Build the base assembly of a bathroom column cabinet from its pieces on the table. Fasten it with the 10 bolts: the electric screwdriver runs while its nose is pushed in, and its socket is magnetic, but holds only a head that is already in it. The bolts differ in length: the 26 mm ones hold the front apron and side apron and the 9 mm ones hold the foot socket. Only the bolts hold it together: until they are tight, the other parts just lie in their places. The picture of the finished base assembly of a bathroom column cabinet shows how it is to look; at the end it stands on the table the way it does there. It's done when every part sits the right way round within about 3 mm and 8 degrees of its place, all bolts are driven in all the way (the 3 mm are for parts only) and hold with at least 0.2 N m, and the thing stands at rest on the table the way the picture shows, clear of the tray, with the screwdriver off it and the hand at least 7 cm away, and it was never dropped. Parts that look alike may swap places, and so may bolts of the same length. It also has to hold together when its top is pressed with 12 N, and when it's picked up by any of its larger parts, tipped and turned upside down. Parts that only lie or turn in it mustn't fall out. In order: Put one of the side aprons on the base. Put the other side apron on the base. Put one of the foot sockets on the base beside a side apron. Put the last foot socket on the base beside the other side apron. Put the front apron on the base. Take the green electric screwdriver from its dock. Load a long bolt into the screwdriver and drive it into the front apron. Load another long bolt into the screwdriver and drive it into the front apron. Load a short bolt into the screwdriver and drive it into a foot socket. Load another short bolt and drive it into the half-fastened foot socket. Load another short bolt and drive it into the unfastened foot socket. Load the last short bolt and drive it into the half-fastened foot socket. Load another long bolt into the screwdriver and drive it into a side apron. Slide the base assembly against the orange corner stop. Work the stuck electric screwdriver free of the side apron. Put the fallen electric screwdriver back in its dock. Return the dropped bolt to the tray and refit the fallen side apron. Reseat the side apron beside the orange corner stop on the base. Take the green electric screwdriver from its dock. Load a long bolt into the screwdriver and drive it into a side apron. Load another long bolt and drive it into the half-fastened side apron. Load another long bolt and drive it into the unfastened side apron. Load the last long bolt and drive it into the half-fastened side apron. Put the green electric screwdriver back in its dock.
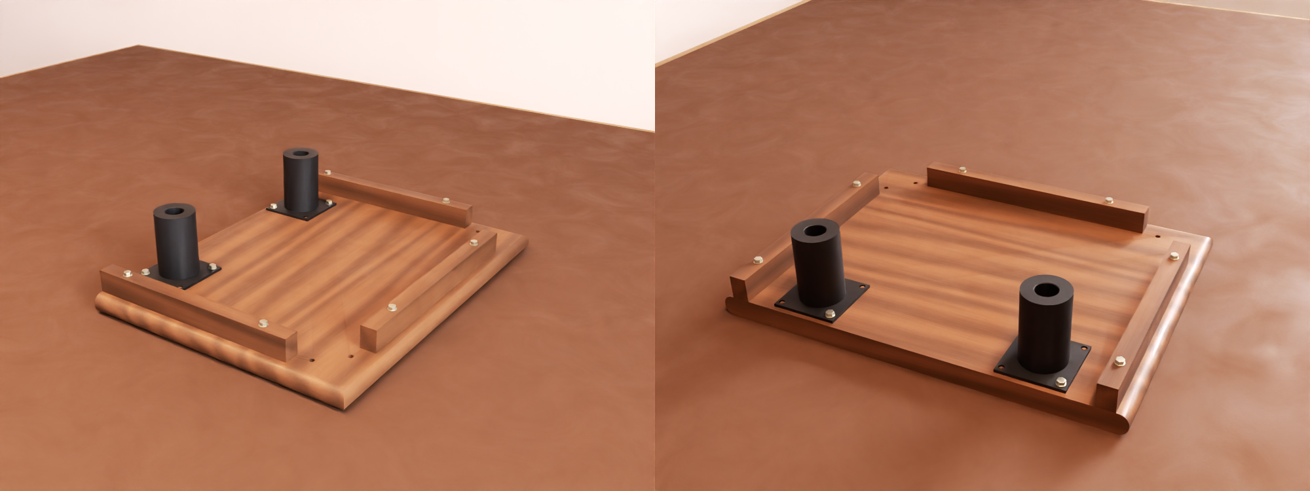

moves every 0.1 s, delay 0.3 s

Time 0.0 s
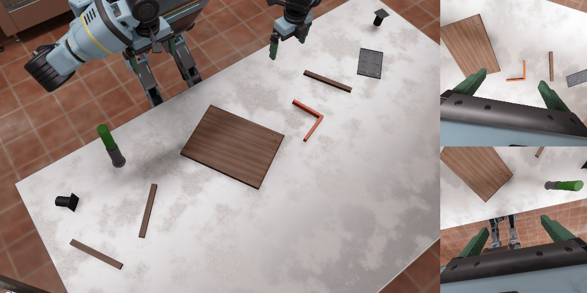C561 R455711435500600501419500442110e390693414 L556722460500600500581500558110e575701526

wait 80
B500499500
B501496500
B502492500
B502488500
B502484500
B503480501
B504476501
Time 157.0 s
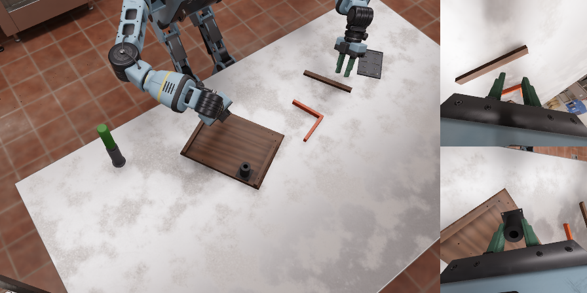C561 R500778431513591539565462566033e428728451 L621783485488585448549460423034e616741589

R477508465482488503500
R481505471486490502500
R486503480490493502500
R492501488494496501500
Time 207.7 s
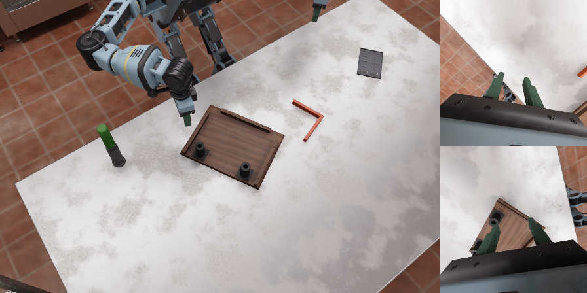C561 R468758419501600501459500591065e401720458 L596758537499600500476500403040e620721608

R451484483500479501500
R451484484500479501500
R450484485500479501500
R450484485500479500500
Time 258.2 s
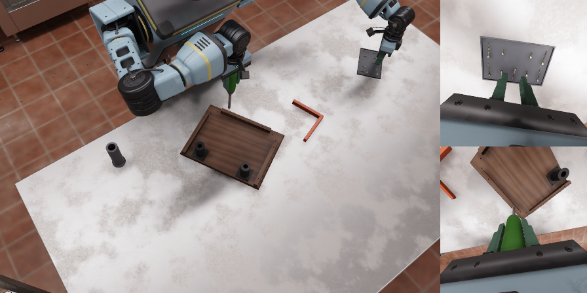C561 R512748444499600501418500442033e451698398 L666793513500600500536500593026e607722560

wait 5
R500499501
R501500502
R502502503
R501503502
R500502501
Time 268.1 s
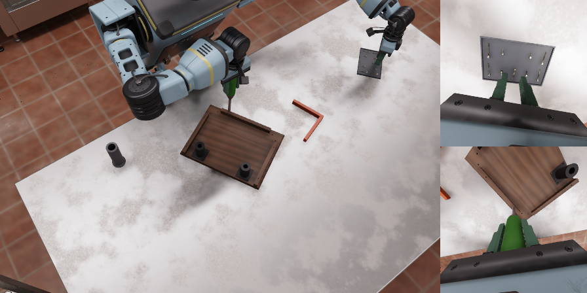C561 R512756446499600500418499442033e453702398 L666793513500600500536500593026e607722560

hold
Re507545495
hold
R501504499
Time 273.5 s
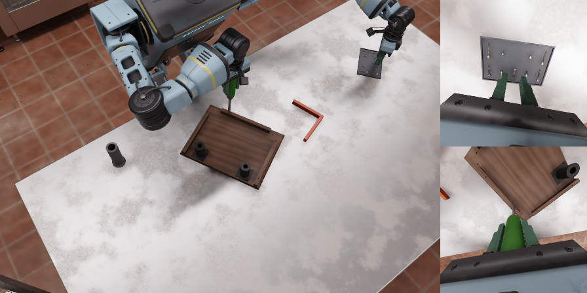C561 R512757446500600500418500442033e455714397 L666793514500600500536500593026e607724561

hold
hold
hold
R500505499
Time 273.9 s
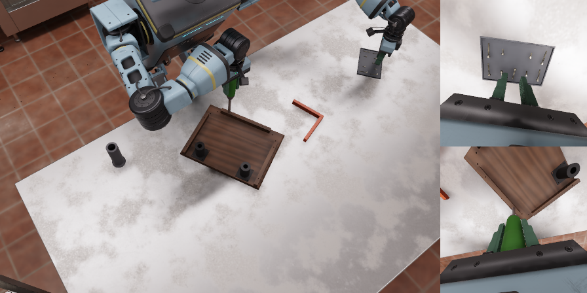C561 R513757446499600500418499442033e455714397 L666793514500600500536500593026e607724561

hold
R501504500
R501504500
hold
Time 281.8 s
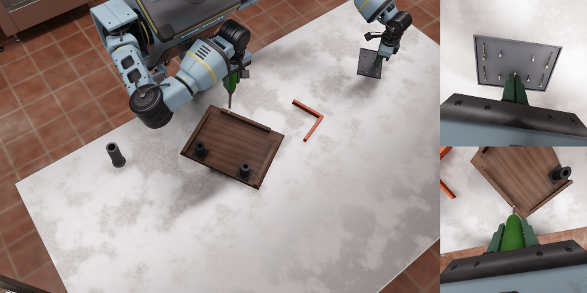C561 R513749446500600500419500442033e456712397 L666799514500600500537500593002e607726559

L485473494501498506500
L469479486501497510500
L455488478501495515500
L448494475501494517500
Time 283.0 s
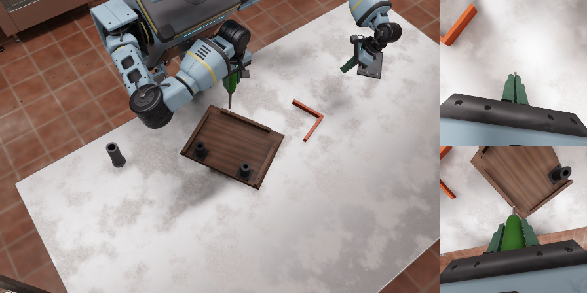C561 R513749446500600500419500442033e456712397 L619785490450587498516511598002e608724557

R500499500 L450493476501494517500
L451492475500494517500
R501499500 L451494473500494517500e499507487
R504496500 L451494473501493518500
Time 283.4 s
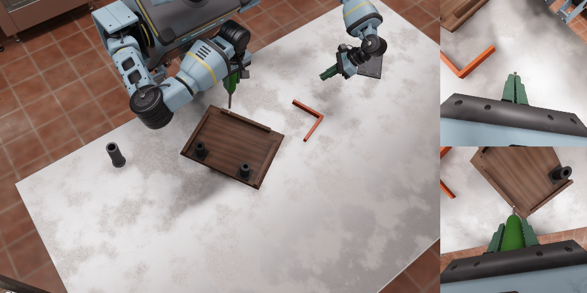C561 R513749446500600500419500442033e456712397 L596783480430571495505512599002e608727553

R508490501e504488504 L451495474501493517500
R515482502e508476509 L452496476501494517500
R523471502e511464515 L453492476500494517500
R530467501e517468519 L452491475501493517500
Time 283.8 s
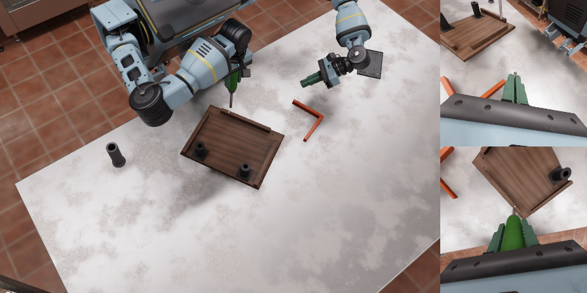C561 R514747446500600500419500442033e457709398 L574780468415551488492510599002e608731548

R534468501 L452492473501493517500
R530471501e518474521 L454493473500494516500e495517481
R523478500e511476518 L458495475501494515500
R518490499 L464495479501495512500
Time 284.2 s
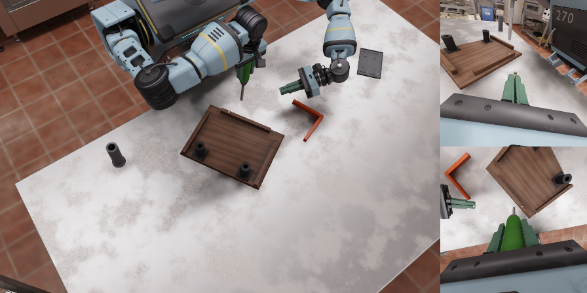C561 R527734447500600500419500442033e464696406 L553776457406528481482506598002e607737541

R514502498 L473496485500496510500
R508507498 L483498490500497507500
R503508499 L489500494500498504500
L494500497
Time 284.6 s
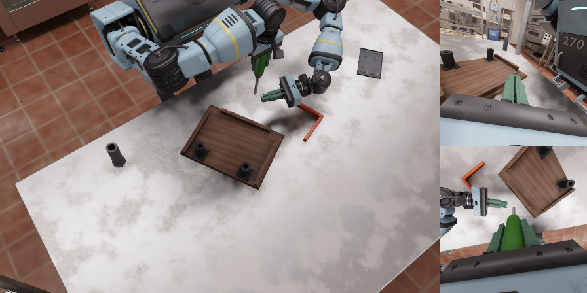C561 R536729446500600500419500442033e469691412 L538774448404510475475501597002e604745534

R500500500
R500499500
hold
hold
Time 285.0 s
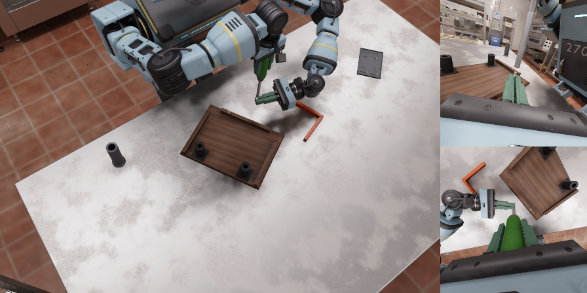C561 R537732446500600500418500442033e469692411 L535773447404507473473500596002e604747533

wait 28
R499500500
R498502500
R498503500
R499502500
R500502500
R500503500
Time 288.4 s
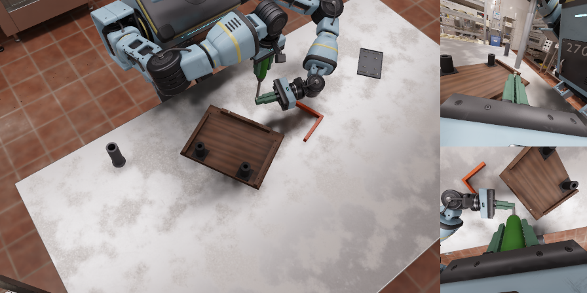C561 R536732446500600500418500442033e469693411 L535773447404507473473500596002e604747533

R500504500
R500504500
R500505501
R500505501 L500499500
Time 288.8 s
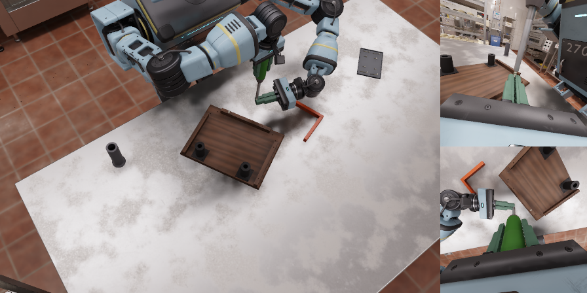C561 R536734446500600500418500442033e469694410 L535773447404507473473500596002e604747533

R500507501
R500508500
R500507500 L500497500500500501500
hold
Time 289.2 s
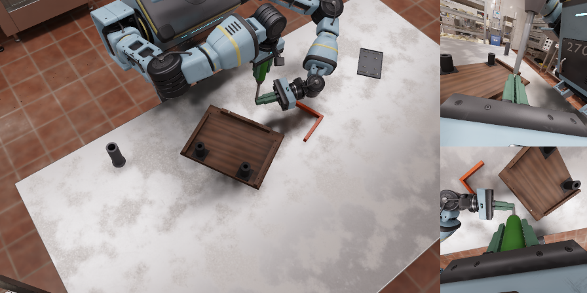C561 R536736446500600500418500442033e469694410 L535774447404508473473500596002e604746533

R499501500
R499498499
R499498499
R499500499
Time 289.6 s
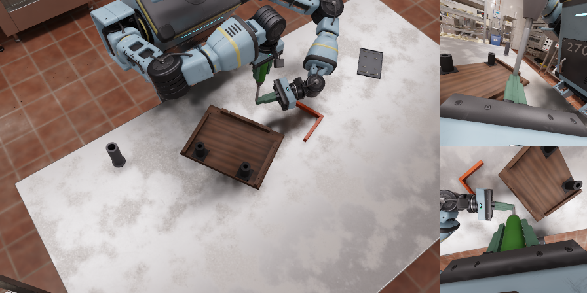C561 R536737446500600500419500442033e469695410 L535774447404508473473500596000e604746533

L500499500
hold
hold
hold
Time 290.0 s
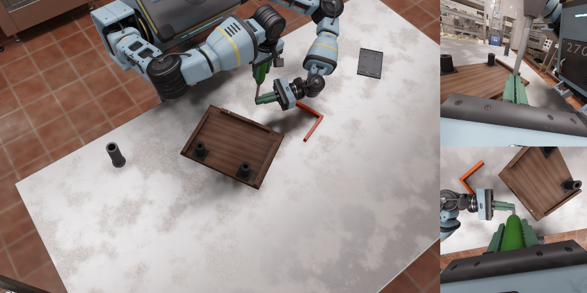C561 R536736446501600500418501442033e469695410 L535774447404507473473500596002e604746533

R500504500
R500509501
R500509501
hold
R500501499
R500498499e500496501
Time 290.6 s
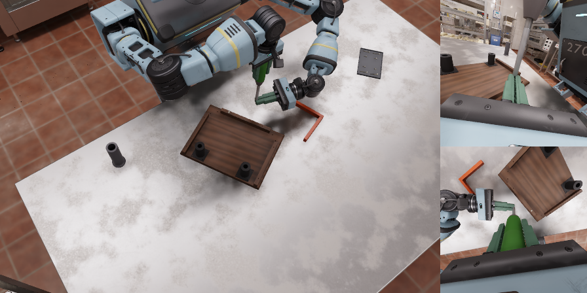C561 R536738446501600500419501442033e469696409 L535774447404508473473499596000e604746533

R500498499
hold
hold
hold
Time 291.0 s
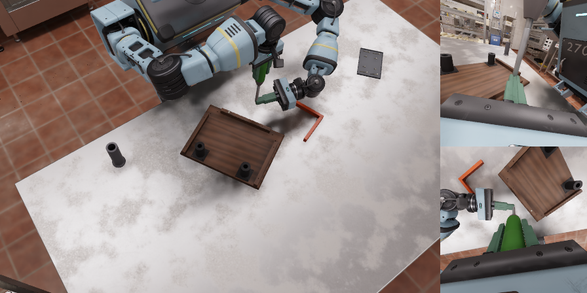C561 R536736446500600500418500442033e469694410 L535773447404508473473500596000e603746533

hold
hold
hold
hold
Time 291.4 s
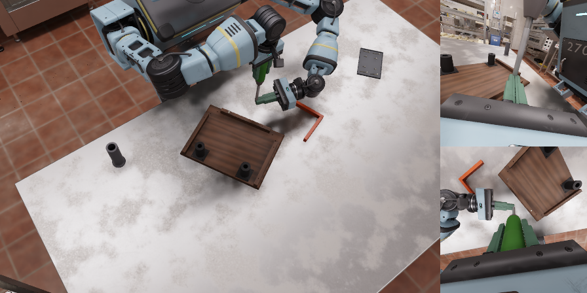C561 R536736446500600501418500442033e469694410 L535774447404507473473499596001e603746533

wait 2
L500499500500500501515
R500501500 L500499500500500501512
R500500501 L500499500
L503499501
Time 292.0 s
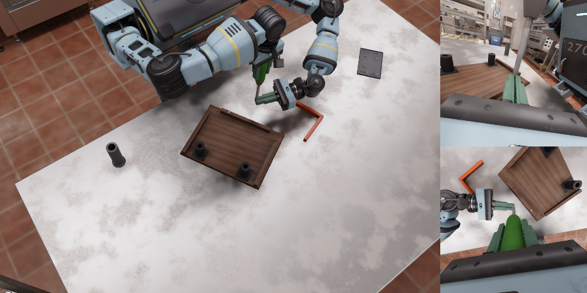C561 R536736446500600500418500442033e469694410 L535774447404507473473499596010e603746533

R500500501 L508499503
R497499499 L518499507501498500500
R493496497 L529500511504495500500
R498498490 L537503515511489500505e507486532
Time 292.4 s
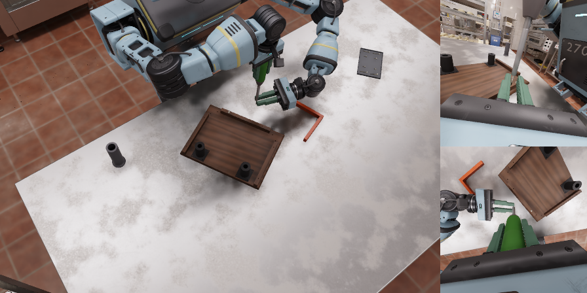C561 R536736446501600500418501442033e469694410 L536773447404507473473499596014e604746534

R507505480 L542505518518482500504
R515511475 L546506519522477500500
R520513475 L547507520524476500500
R518513479 L547508521524476500500
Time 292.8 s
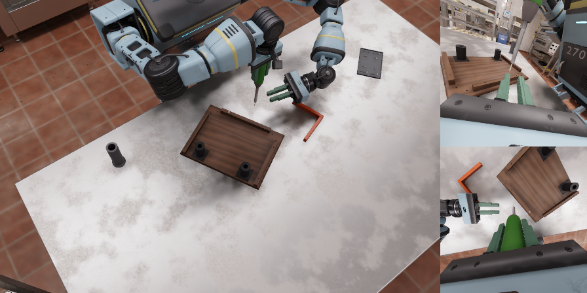C561 R536737441500600500418500442033e467695408 L552774454410512459457484589018e606740548

R512514484 L547508522524476499503
R507512491 L548507522524476499500
R503508497 L548507522524476500500
R501504499 L548508523524475500500
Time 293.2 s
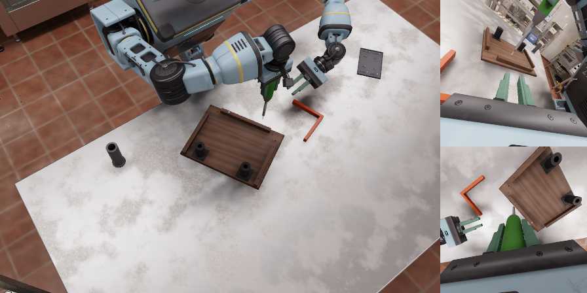C561 R543744432500600500418500442033e470700409 L573777463430532437429457556021e605731569

R500501500 L548508525524475500503
L548508527524475500500
L547508528524475500500
L547507529524476500500
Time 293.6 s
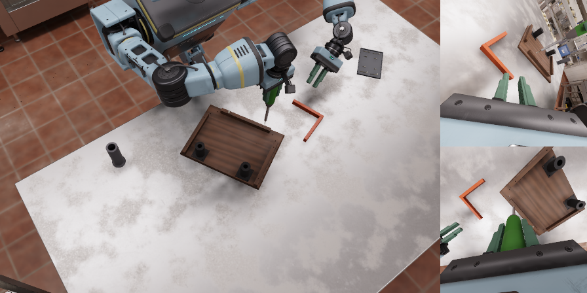C561 R544746431500600500418500442033e471702408 L594781473455557431417445508024e600726583

L548505531525476500500
L546506531525475500500
L545506529525475499505
L545507529525475499500
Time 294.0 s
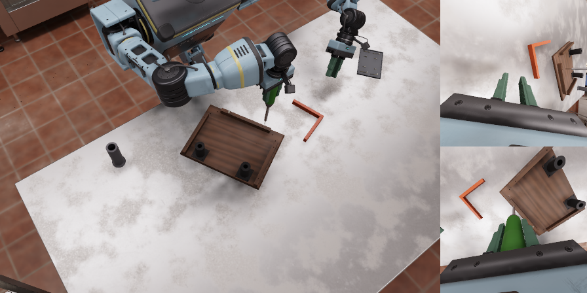C561 R544746431500600500418500442033e471702408 L615784487479580444424451458024e598724587

L545507530525476500500e510493480
L541507529524477500497
L537505526522478500500e511492473
L528510521517483500500
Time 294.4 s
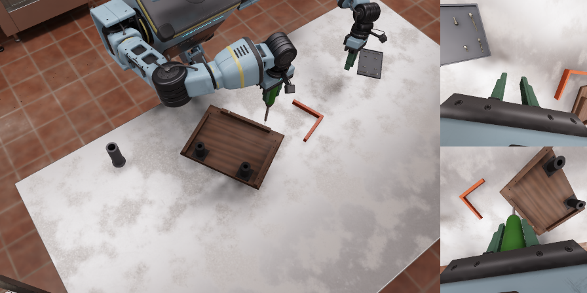C561 R544746431500600500418500442033e471701408 L635787500495596473448475418029e600723582

L519513514512489499500
L510516509507494500500
L504511503
L500506500501500500500
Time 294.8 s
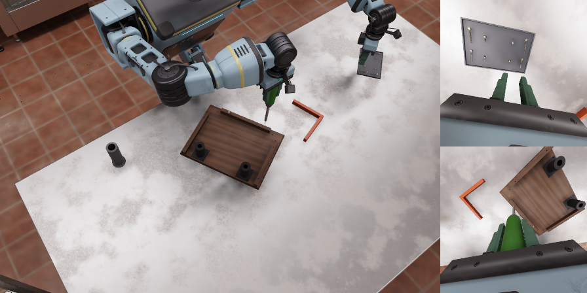C561 R544747431500600500418500442033e471701408 L648791510500600498472498404026e604721573

L499502499
hold
hold
hold
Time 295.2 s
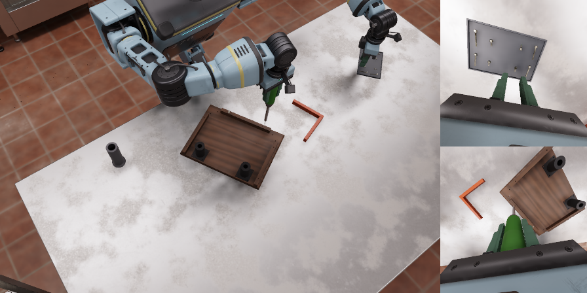C561 R544746431500600500418500442033e471701408 L649794510499600500474500404026e605722571

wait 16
R499500500
R497502500
R496503501
R496503501
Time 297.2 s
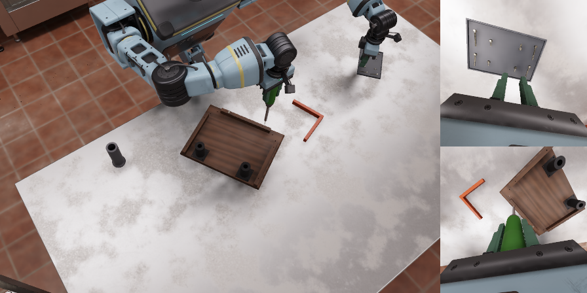C561 R544746431500600500418500442033e471701408 L649794510499600500473500404026e605722571

R498504500
R499504500
R500503500
R500503500
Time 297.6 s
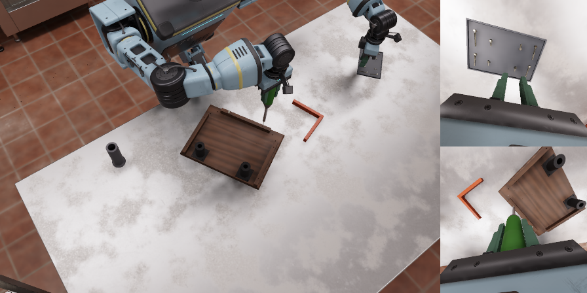C561 R543748431500600500418500442033e469702407 L649794510499600500473500404026e605722571

R500503500
R499503500
R500503500
R500504500
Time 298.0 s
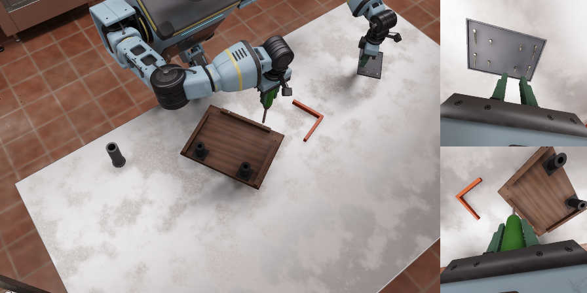C561 R542750431500600500418500442033e469703407 L649794510499600500473500404026e605722571

R500505500
R500505500
R500504499
R500504499
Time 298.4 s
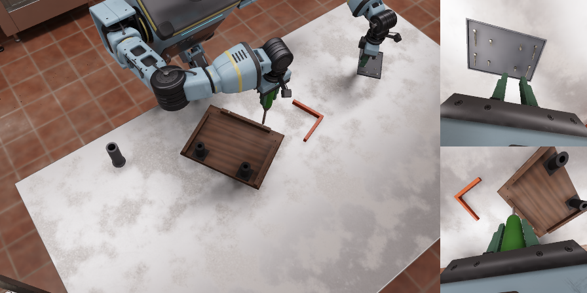C561 R542752431500600500418500442033e469704406 L649794510499600500473500404026e605722571

R500504499
R500503499
R500499500
hold
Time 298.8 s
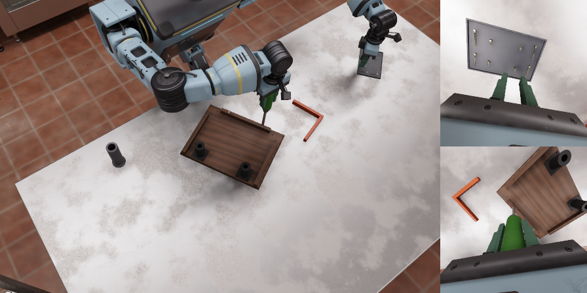C561 R542755431500600500418500442033e469705406 L649794510499600500473500404026e605722571

hold
hold
hold
hold
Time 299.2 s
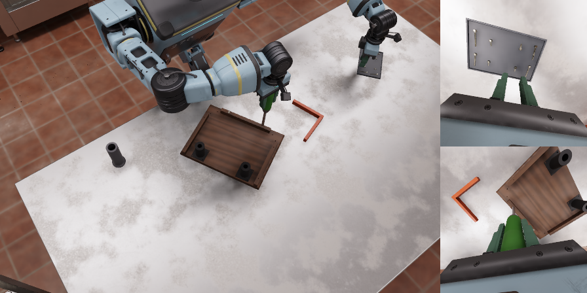C561 R542755431500600500418500442033e469705406 L649794510499600500473500404026e605722571

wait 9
R500501500
R500504500
R499506500
hold
R500504499
R500505499
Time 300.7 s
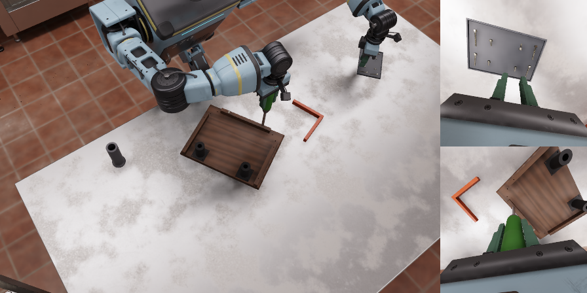C561 R542755431500600500418500442033e469706406 L649794510499600500473500404026e605722571

hold
hold
R500505499
hold
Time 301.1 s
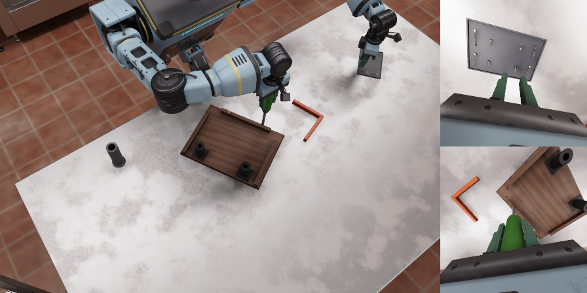C561 R542756431500600500418501442033e469706406 L649794510499600500473500404026e605722571

hold
R500505500
hold
hold
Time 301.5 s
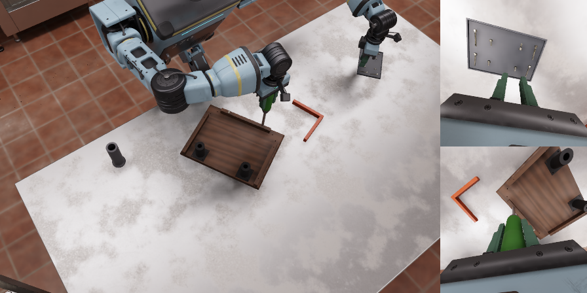C561 R542756431500600501418501442033e469706406 L649794510499600500473500404026e605722571

R500505499
hold
R500505499
hold
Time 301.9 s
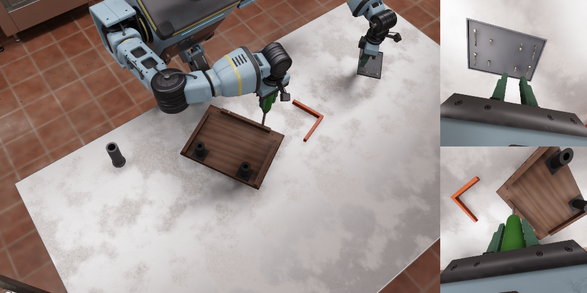C561 R542756431500600500418501442033e469706406 L649794510499600500473500404026e605722571

R500506499
hold
hold
hold
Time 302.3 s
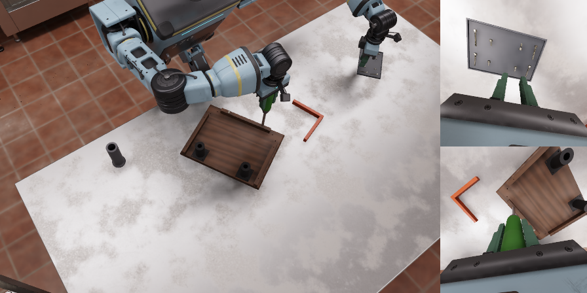C561 R542756431500600500418501442033e469706406 L649794510499600500473500404026e605722571

hold
hold
hold
R500506500
